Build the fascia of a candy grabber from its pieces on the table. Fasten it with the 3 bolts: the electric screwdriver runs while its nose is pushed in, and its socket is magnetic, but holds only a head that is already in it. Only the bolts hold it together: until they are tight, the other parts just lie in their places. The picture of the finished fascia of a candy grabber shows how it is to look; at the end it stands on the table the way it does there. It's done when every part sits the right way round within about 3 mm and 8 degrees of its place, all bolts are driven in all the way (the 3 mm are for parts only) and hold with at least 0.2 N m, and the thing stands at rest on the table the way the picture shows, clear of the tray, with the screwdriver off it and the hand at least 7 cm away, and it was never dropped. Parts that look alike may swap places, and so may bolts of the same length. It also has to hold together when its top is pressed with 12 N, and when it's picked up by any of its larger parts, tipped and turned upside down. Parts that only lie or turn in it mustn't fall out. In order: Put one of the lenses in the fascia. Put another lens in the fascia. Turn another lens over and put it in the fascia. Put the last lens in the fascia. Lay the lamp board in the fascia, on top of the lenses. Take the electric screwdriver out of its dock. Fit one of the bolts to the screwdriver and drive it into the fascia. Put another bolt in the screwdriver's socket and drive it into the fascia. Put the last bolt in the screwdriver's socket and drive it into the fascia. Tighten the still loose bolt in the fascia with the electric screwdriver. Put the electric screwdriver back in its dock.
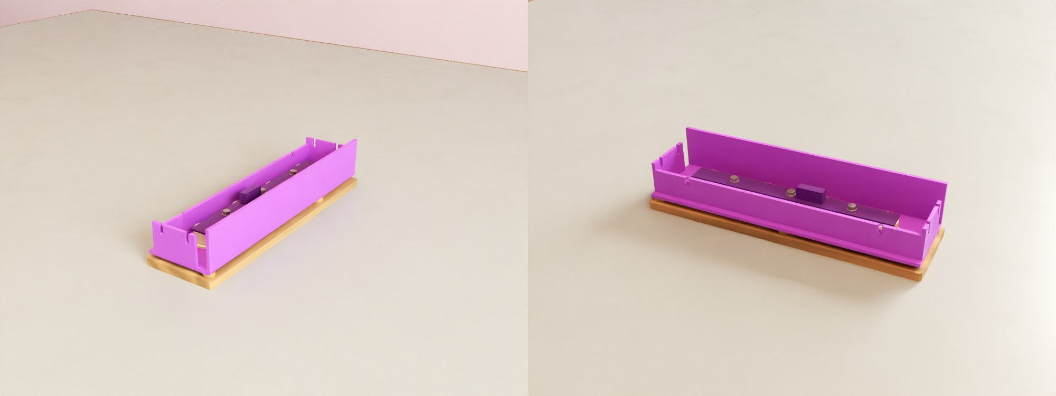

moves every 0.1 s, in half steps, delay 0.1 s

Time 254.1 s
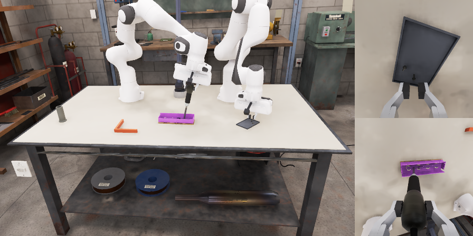C526 R510622582479598504404478519035e437525653 L595667576500600500417500555014e598520629

R502498500
R502498500
hold
hold
R498498500
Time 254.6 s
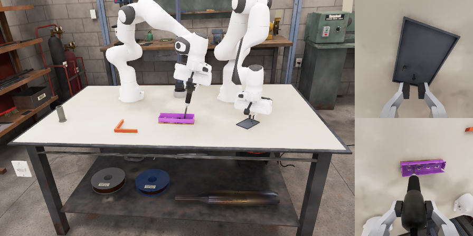C526 R510622582479598504404478519035e437526653 L595667576500600500417500555014e598520629

hold
hold
hold
hold
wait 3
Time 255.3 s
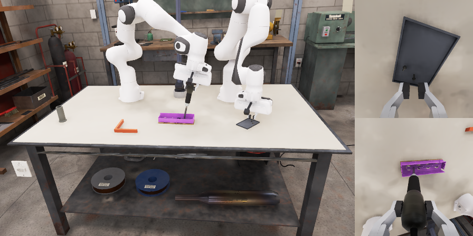C526 R510622582479598504404478519035e437525653 L595667576500600500417500555014e598520629

hold
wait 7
R496498501500500498500
R490496502499500494500
R483496504498500490500
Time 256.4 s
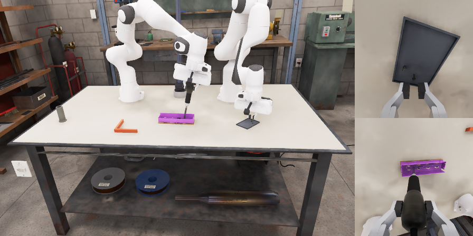C526 R509622582481598504404481519035e436524654 L595667576500600500417500555014e598520629

R479496505497500488500
R477496506499500486500
R475498506499500486500
R475500506497500486500
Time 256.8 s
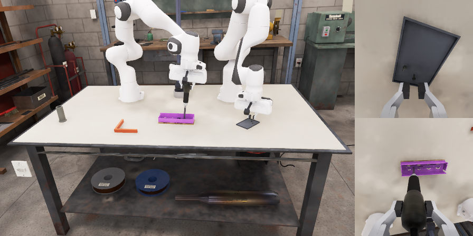C526 R504621583491600502402491519035e430520658 L595667576500600500417500555014e598520629

R477500506497500488500
R480500503498500490500
R486500501499500494500
hold
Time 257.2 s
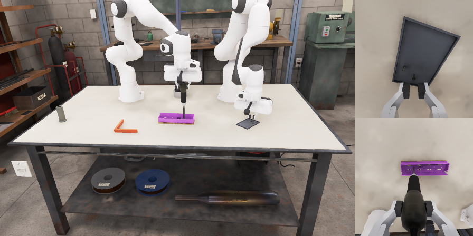C526 R500621584500600499402500519035e426517661 L595667576500600500417500555014e598520629

hold
hold
R500500500500500500500
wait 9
R500498500
R498494499
R498488499
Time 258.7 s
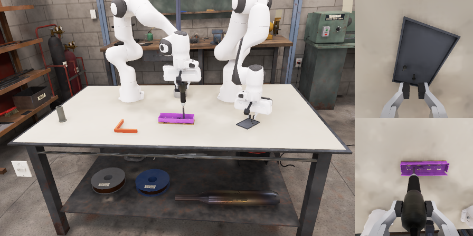C526 R500621584499600500402499519035e426517661 L595667576500600500417500555014e598520629

R506482499501500504500
R518482498502500510500
R528486497504500517500
R533490494503500522500
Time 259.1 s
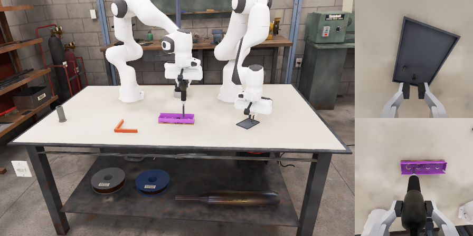C526 R503618583492600502402492520035e428518660 L595667576500600500417500555014e598520629

R533496494503498520500
R528498495504498516500
R520498497503500512500
hold
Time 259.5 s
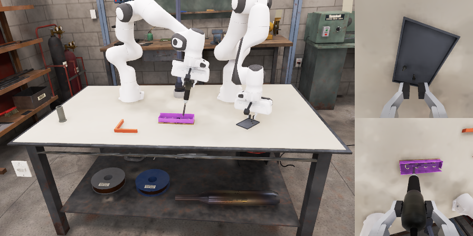C526 R509617582479598504404479519035e435523654 L595667576500600500417500555014e598520629

hold
hold
hold
hold
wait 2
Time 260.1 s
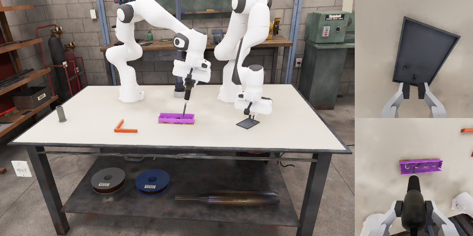C526 R509617582479598504404479519035e435524654 L595667576500600500417500555014e598520629

hold
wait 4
R501502498
R501506498
R501510496
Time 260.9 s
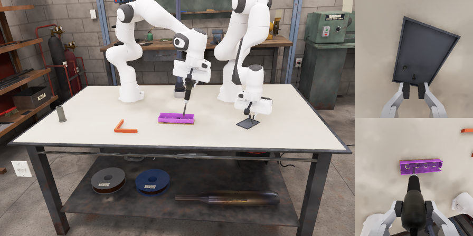C526 R509618582479598504404479519035e435524654 L595667576500600500417500555014e598520629

R503510495
R503510495
hold
R500502500
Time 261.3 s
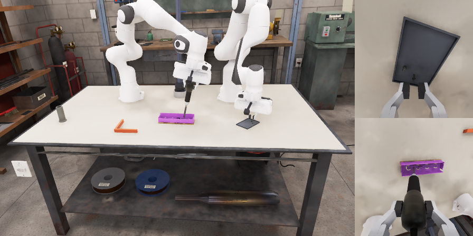C526 R509620581479598504404478519035e436525653 L595667576500600500417500555014e598520629

hold
hold
hold
R502498501
Re508500506
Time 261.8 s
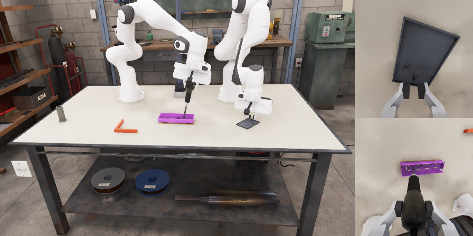C526 R509620581479598504404479519035e436525653 L595667576500600500417500555014e598520629

R504500499
R503498497
R504498499
hold
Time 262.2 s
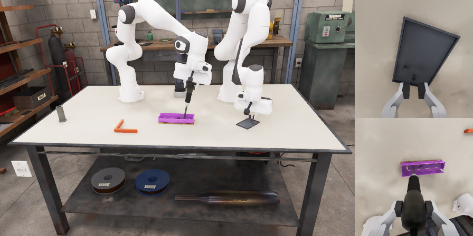C526 R510621581479598504404479519035e437525653 L595667576500600500417500555014e598520629

hold
R498500500
hold
R499498502
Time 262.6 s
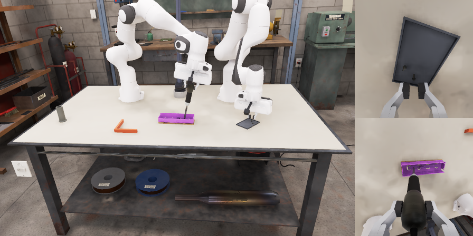C526 R510621581479598504404479519035e437525653 L595667576500600500417500555014e598520629

hold
R500500502
R500500500
hold
hold
